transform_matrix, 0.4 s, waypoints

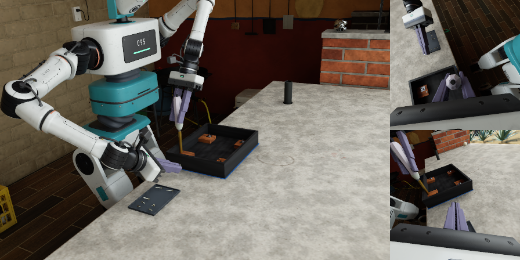R 431 -248 66, 19 84 -51, 85 -40 -34, 2. L 332 -78 162, -9 -42 -90, -98 21 0, 28. Base. Camera 1050 -1151 637, -48 80 -38, 87 49 -5
right matrix: 0.488 0.852 0.187 0.431 0.373 -0.397 0.839 -0.248 0.789 -0.340 -0.512 0.066; gripper: 0.002
left matrix: -0.188 -0.978 -0.090 0.332 -0.881 0.209 -0.425 -0.078 0.434 -0.001 -0.901 0.162; gripper: 0.028
base: 0.000 0.000 0.000

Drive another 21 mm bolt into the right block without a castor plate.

right matrix: 0.199 0.957 0.211 0.430 0.211 -0.252 0.944 -0.218 0.957 -0.143 -0.252 0.077; gripper: 0.000
left matrix: -0.191 -0.978 -0.087 0.332 -0.880 0.210 -0.426 -0.078 0.435 -0.005 -0.900 0.156; gripper: 0.000
